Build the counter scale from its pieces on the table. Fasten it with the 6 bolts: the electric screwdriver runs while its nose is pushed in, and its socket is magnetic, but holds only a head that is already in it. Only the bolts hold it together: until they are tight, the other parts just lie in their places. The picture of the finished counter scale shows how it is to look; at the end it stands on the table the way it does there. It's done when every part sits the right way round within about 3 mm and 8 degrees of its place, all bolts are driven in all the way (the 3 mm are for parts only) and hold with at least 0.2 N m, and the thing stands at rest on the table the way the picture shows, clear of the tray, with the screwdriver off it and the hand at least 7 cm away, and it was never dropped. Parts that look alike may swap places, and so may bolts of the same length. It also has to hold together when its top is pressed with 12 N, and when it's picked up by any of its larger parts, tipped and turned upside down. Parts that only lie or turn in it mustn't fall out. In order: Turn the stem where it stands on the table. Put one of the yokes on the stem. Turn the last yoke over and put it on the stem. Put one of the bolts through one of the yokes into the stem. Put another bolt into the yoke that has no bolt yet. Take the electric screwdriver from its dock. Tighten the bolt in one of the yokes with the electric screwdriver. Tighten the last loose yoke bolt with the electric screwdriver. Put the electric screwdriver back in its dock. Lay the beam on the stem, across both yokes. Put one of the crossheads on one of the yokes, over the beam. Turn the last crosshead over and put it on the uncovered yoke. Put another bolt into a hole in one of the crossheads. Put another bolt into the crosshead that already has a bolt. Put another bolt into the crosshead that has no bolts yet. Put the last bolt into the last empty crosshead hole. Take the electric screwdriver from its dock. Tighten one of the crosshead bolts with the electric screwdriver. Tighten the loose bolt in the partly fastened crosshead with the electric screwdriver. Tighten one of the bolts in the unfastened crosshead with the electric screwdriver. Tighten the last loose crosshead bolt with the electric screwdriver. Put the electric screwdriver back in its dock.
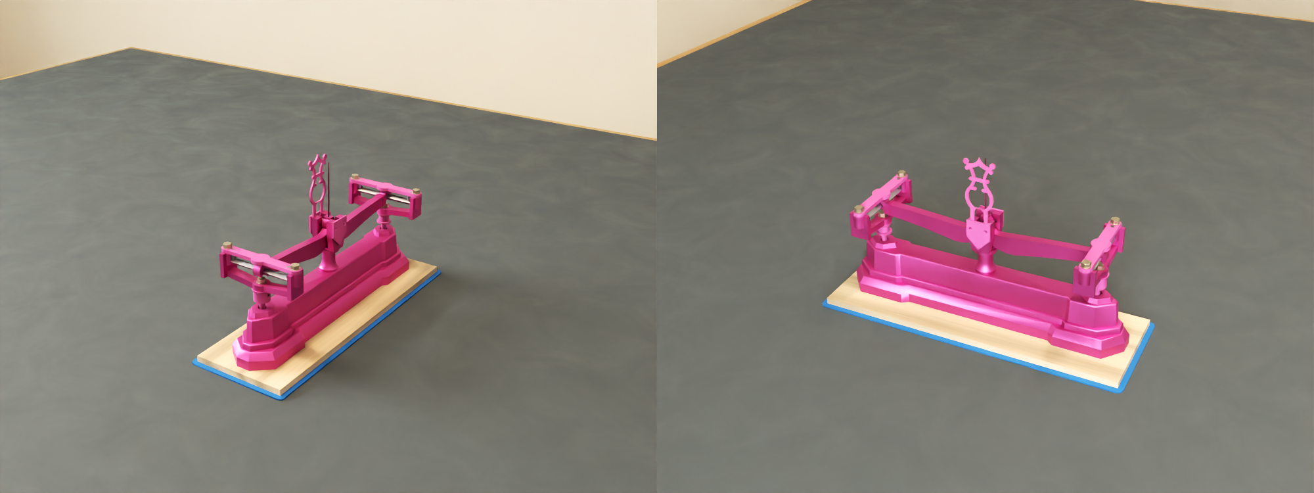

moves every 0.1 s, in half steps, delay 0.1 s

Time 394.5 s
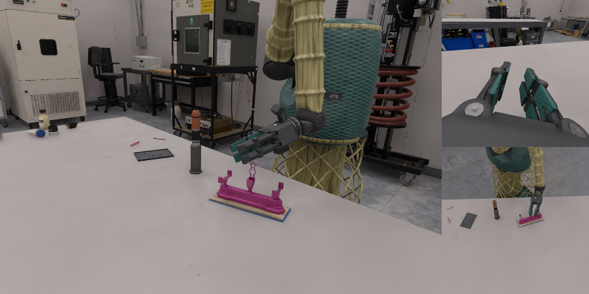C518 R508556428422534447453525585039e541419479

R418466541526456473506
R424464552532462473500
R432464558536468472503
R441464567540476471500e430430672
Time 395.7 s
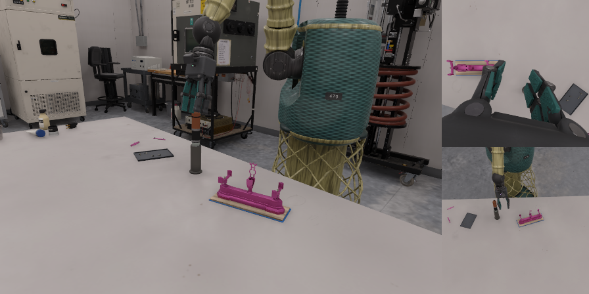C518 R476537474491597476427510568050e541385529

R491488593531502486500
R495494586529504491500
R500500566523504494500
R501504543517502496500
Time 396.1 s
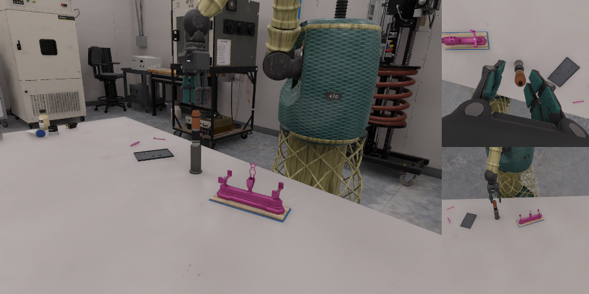C518 R475535493500600495429503570050e550387523

R500506523510502499500
R498506509
R501504504
hold
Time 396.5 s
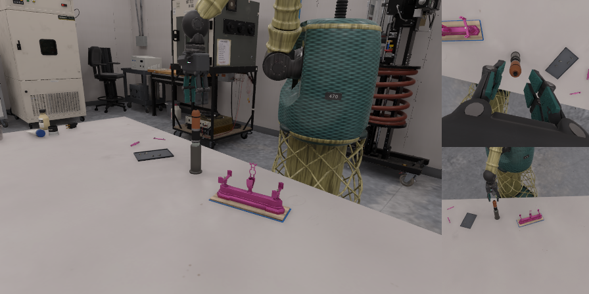C518 R475536496500600500429500571050e551388521

R500502500
hold
hold
hold
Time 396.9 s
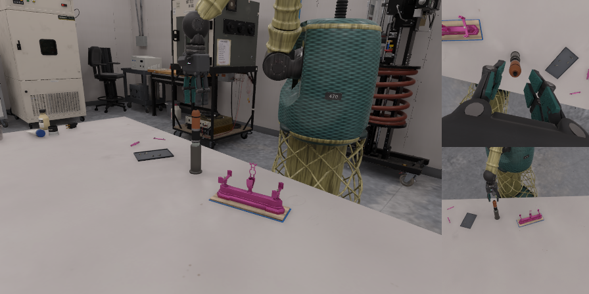C518 R475537496500600500429500571050e551388520

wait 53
R502502500
R502508500
R500518502
R500526502
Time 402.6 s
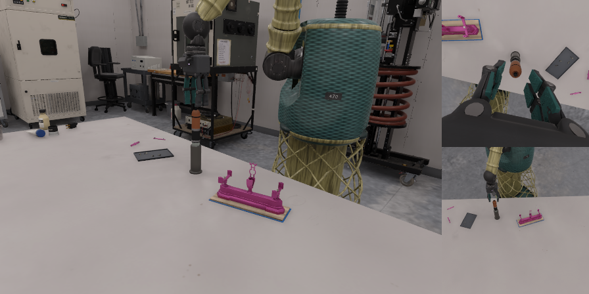C518 R475539496500600500429500571050e549388520

R500536500
R500544500502500500500
R500554500e452518473
R500560500
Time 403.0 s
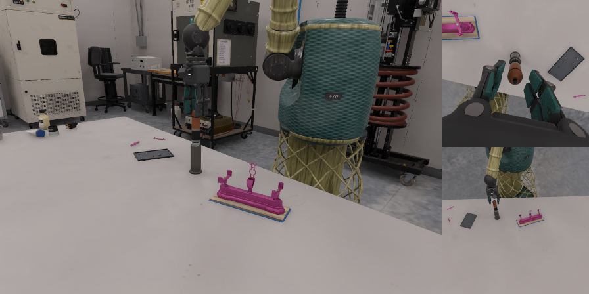C518 R475549496500600501429499571050e540391515

R500558502e444520481
R500550502498500500500
R502540501
R502530501
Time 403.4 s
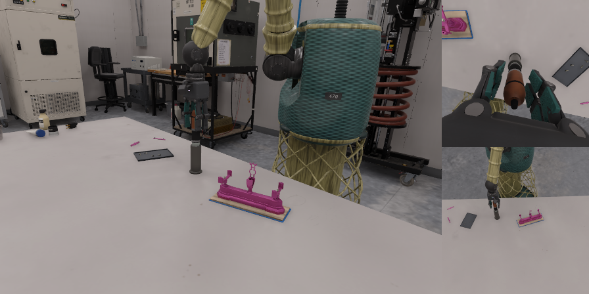C518 R475560497500600501429500571050e528395512

R502520501
R502512500
R502504500
hold
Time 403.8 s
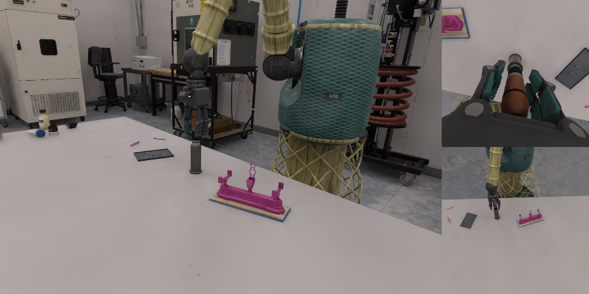C518 R475563497500600500429500571050e525397511

R502498500500500500460
R502500500500500500460
R500500500500500500460
R500500502500500500472
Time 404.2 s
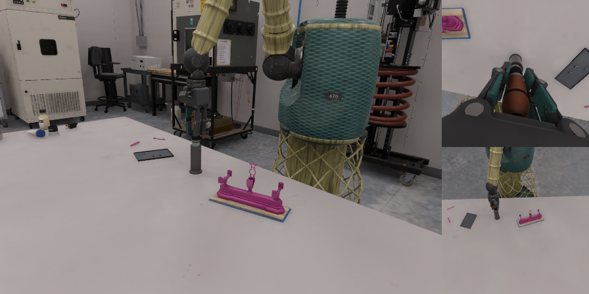C518 R476563497500600500429500571028e525397511

hold
hold
hold
R500494500
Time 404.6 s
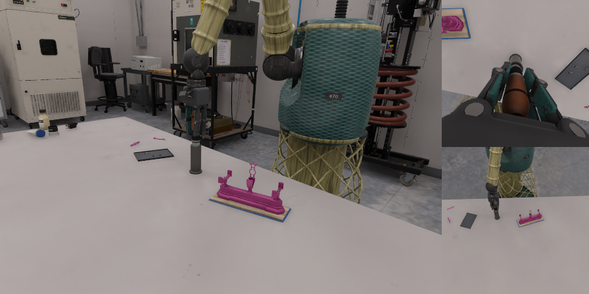C518 R476563497500600500429500571028e525396512

R500488500
R502476500e532492498
R502462500
R502450501
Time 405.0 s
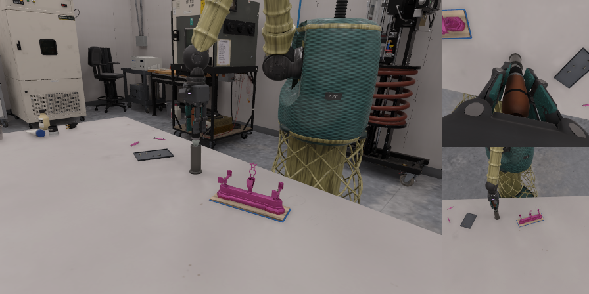C518 R476559497500600500430500571028e531395512

R500444502
R500438500
R501436498
R501438498
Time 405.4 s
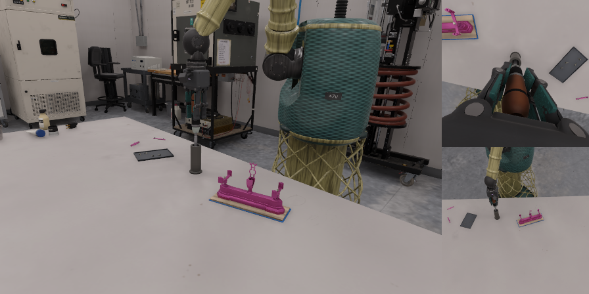C518 R476546497500600500430500571028e543390517

R501444498e552490511
R500454500
R500466500
R500478500
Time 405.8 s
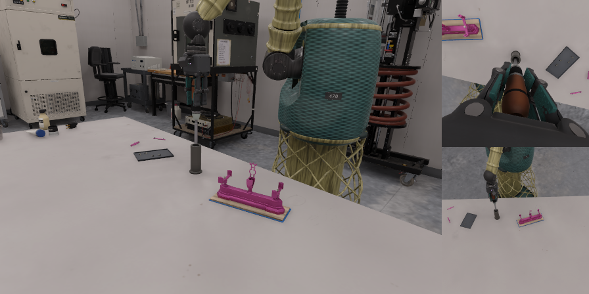C518 R476535496500600500429500571028e552388520

R500486500
R500492500
hold
hold
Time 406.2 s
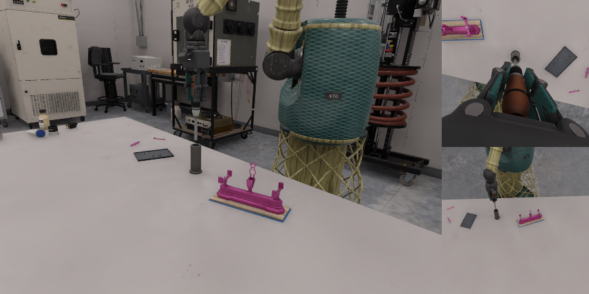C518 R476534496500600500429500571028e553387521

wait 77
R506496490
R511496479500498500500
R523498459500494500500
R533500442498490500500
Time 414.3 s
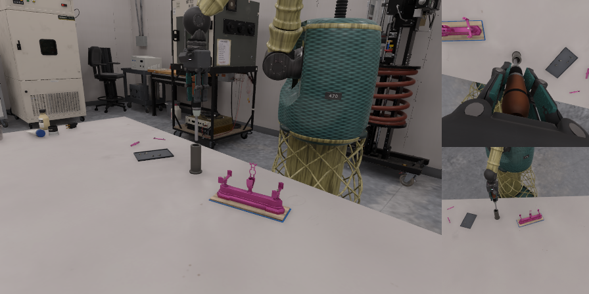C518 R477534493500600500429500570028e556388519

R540500428498486500500
R543502419498484500500e532514473
R547508418500480502500
R550512419500478502500
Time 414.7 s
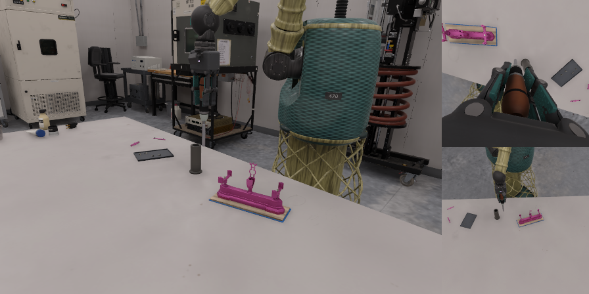C518 R486535477499600500421499562028e563391513

R546514420500478500500
R540516422500478498500
R538520422500482498500
R538520429498486499500
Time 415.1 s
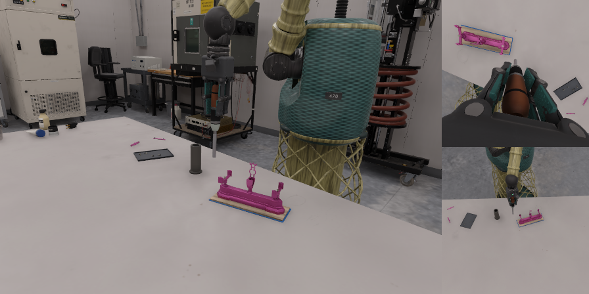C518 R496539459499600501412499548028e566396506

R531520445498490499500
R522518464e504518476
R512514481
R506508492
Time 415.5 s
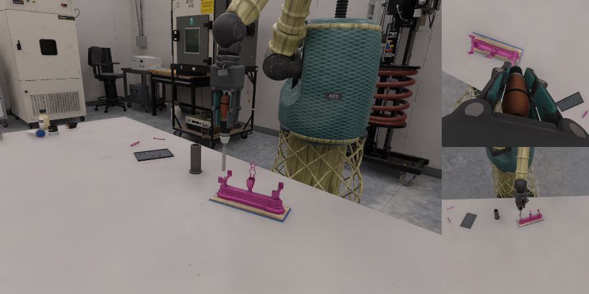C518 R502544449500600501410500543028e567399501

hold
R500498502
hold
R500498500
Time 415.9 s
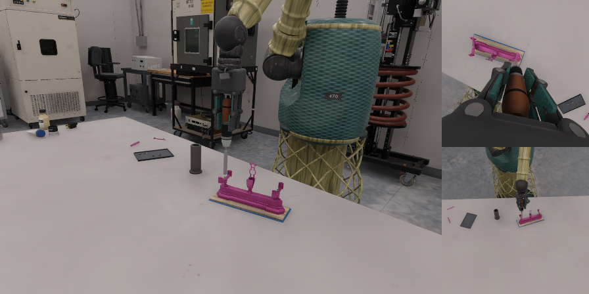C518 R502544448500600500410500543028e567399500

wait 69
R500498502
R501500504
R501504506
R501506506
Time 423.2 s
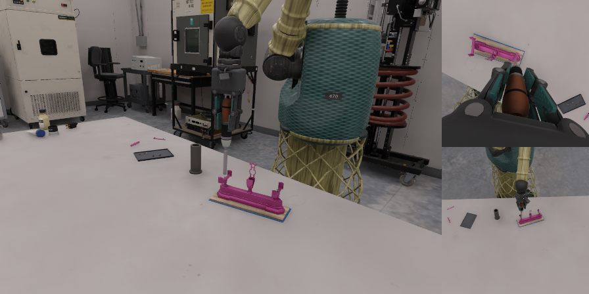C518 R502545449500600500410500543028e566399500

R501506506
R503504503
hold
R502500500
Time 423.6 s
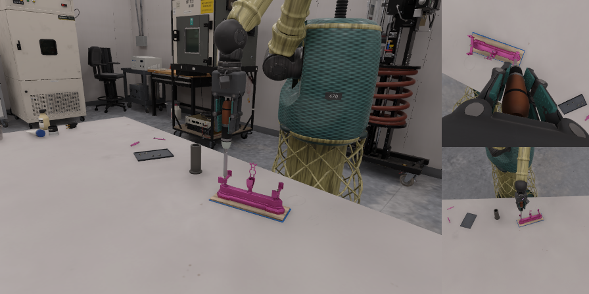C518 R503547450500600500410500543028e566400500

R500502500
hold
R500500500500502500500
R502500500500514500500
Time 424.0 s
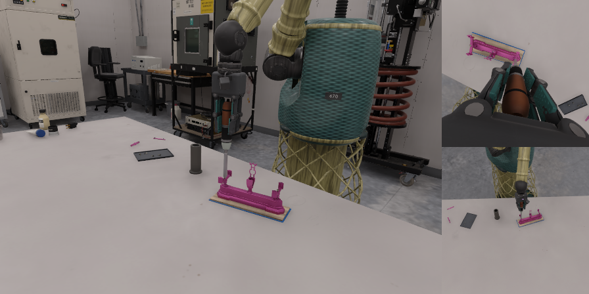C518 R503547449500600500410500543028e566400500

R502500500500532500500e514508490
R502500500500548500500e507506494
R502500500500560498500e496500501
R502500501500564498500e496500501
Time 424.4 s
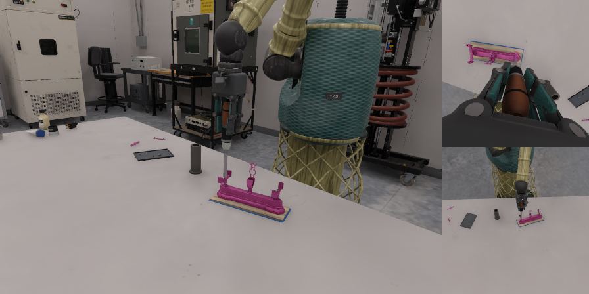C518 R503547449499600501426499567028e568401498

R502500500500566498500e490498502
R504500499500568500500e490496502
R502500500500566500500e490498502
R500500500498560499500e498502499
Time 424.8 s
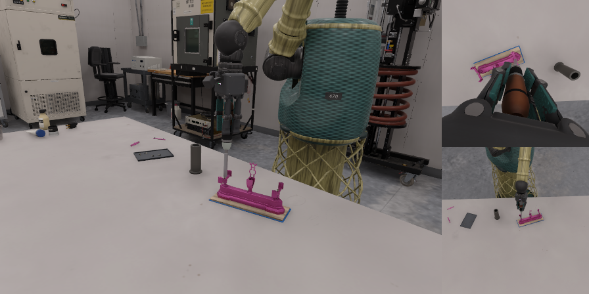C518 R503547449499600501468499595028e568401499

R500500500498552499500e498502499
R502502500500536500500e494500500
R502502500500520500500
R502502500500508498500
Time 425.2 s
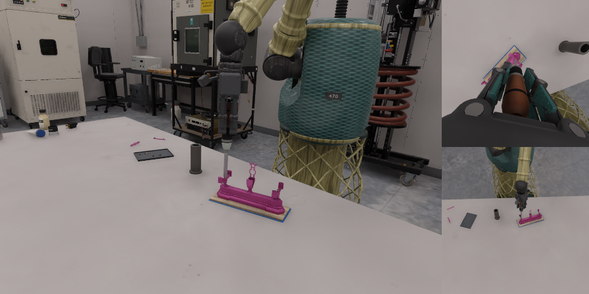C518 R503547449499600500502500600028e568401498

R502504500500502498500
hold
hold
hold
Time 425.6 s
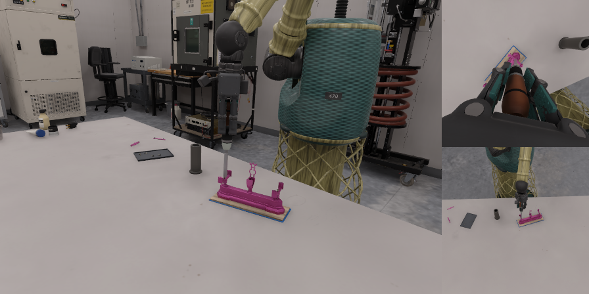C518 R503547449499600500504500600028e569401498

hold
hold
hold
hold
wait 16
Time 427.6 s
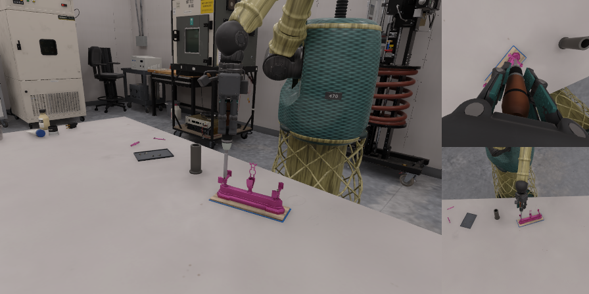C518 R503547449499600500504500600028e569401498

hold
hold
hold
hold
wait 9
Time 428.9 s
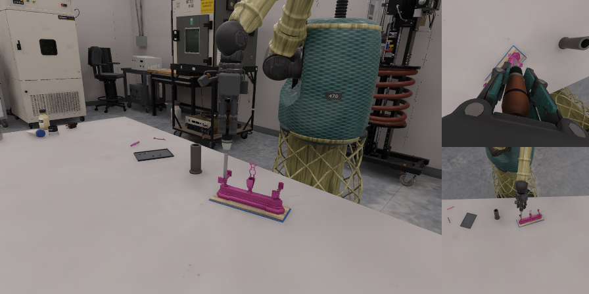C518 R503547449499600500504500600028e569401498

hold
hold
hold
hold
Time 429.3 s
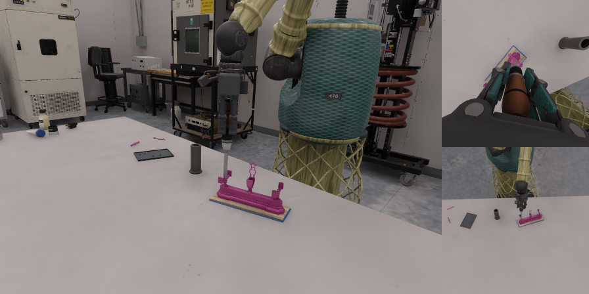C518 R503547449499600500504500600028e569401498

hold
hold
hold
hold
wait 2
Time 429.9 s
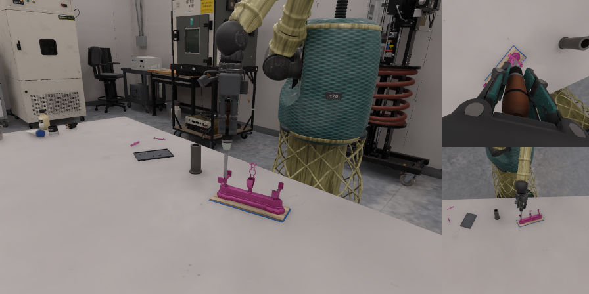C518 R503547449499600500504500600028e569401498

hold
hold
hold
hold
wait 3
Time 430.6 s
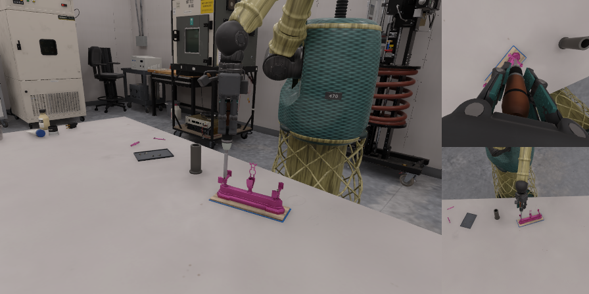C518 R503547449499600500504500600028e569401498

hold
hold
hold
hold
hold
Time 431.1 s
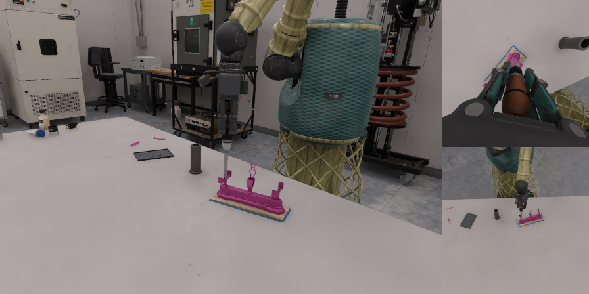C518 R503547449499600500504500600028e569401498

hold
hold
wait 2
R500502500500496498500
R500500500500486498500
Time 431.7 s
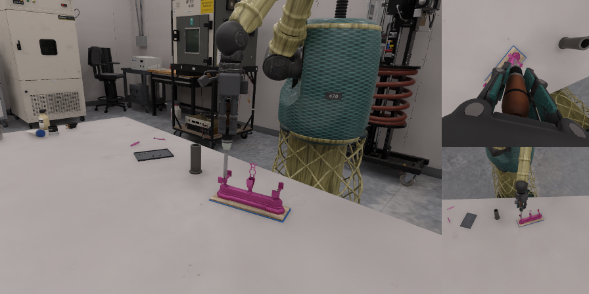C518 R503547449499600500504500600028e568401498

R502500501500476498500
R502500501500466498500
R502500501500456498500
R500502500500452498500
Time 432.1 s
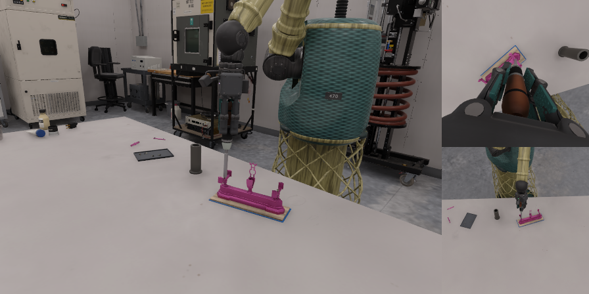C518 R503547449499600500479500598028e563398501

R500502500500450498500
R502500501500450498500
R502500501500450498500
R502500500501450498500
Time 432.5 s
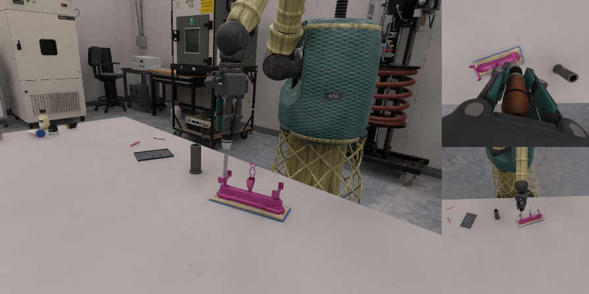C518 R503547449499600500444499583028e554396505

R500500500501450498500
R500502500500450498500
R500502500500452498500
R502500500500454498500
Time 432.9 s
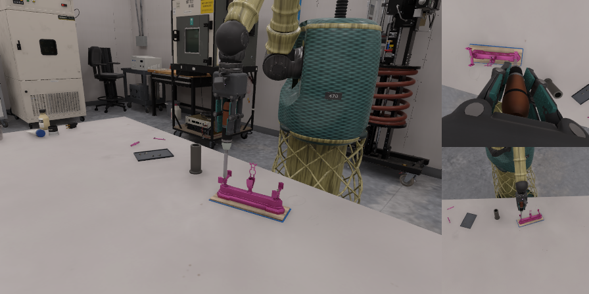C518 R503547449499600500417499556028e545394509

R502498500500458498500
R500498500500470498500
R500498500500480498500
hold
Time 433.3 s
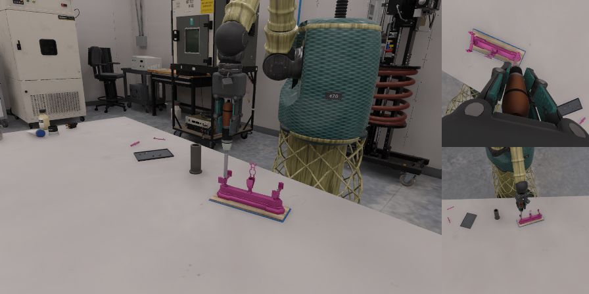C518 R503547449500600501406500534028e539393512

hold
hold
R500500500
hold
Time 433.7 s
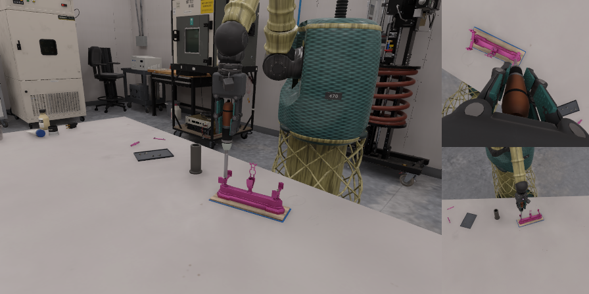C518 R503548449500600501406500533028e538393512

hold
hold
hold
hold
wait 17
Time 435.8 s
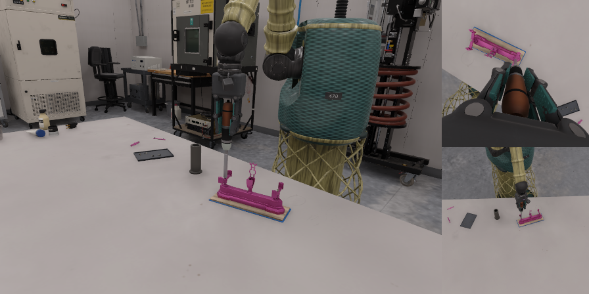C518 R503548449500600501406500533028e538393512

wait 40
R502502501
hold
R502504501
R502506500
hold
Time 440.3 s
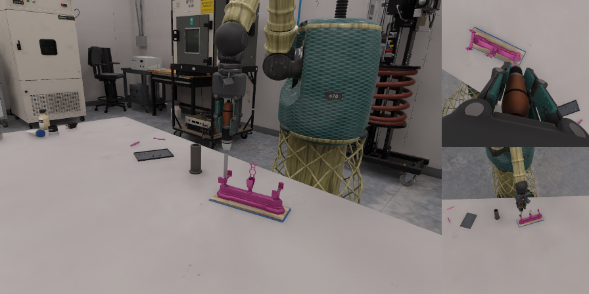C518 R503548450500600500406500533028e538393511

R500506500
hold
hold
R502504500
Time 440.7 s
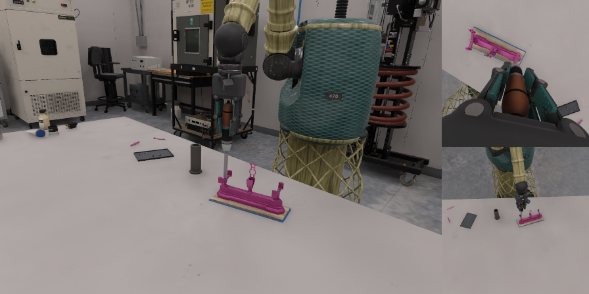C518 R503548449500600500406500533028e538394511

R502504500500500500500
R502506500
hold
hold
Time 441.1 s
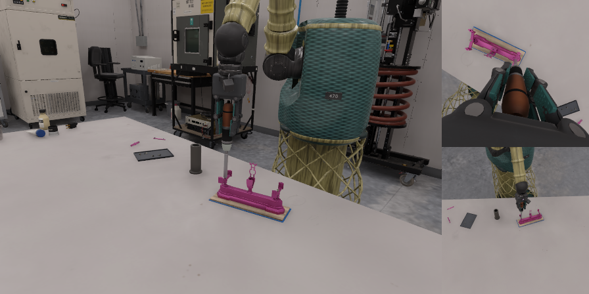C518 R503548449499600501406499533028e539394511

hold
R500506500
hold
R502506500
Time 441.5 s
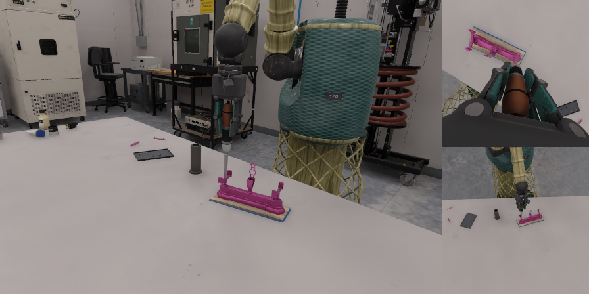C518 R503548449500600501406499533028e538394511

hold
R502506501
hold
R500506502
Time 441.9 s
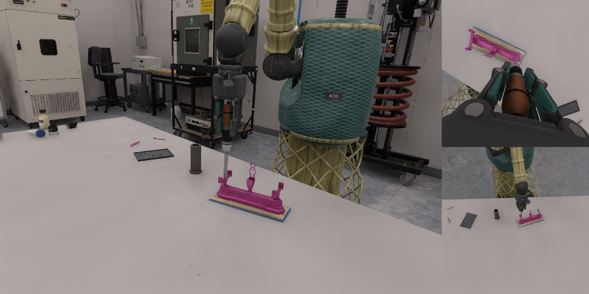C518 R503549449499600501406499533028e539394511

hold
hold
R502506500
hold
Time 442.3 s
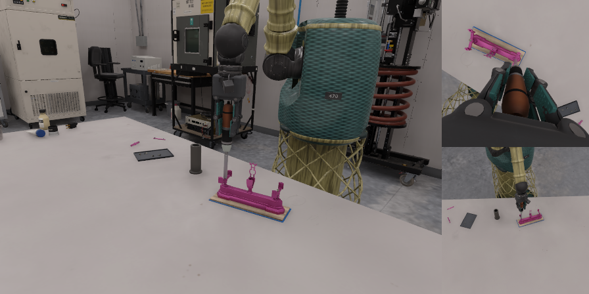C518 R503549449500600500406499533028e538394511

hold
R500506500
hold
hold
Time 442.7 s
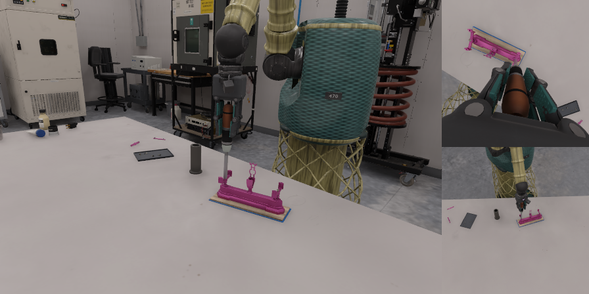C518 R503549449500600501406499533028e538394510

hold
hold
hold
R500506502
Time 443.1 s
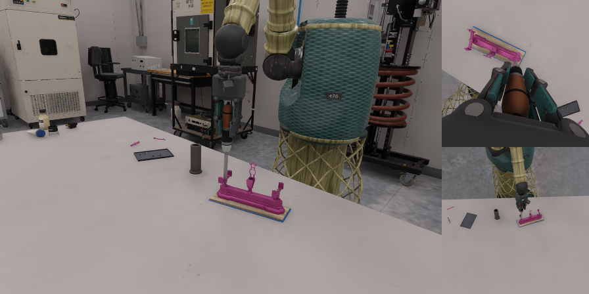C518 R503549449500600501406499533028e538394510

hold
hold
hold
hold
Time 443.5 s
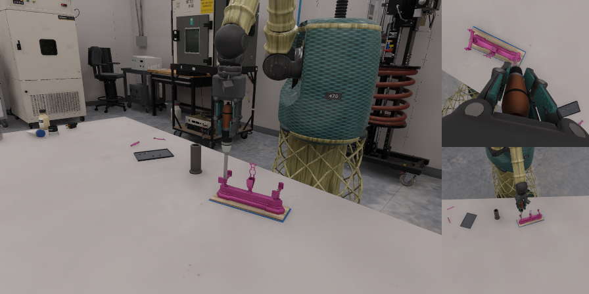C518 R503549449500600500406500533028e538394511

hold
hold
R502506500
hold
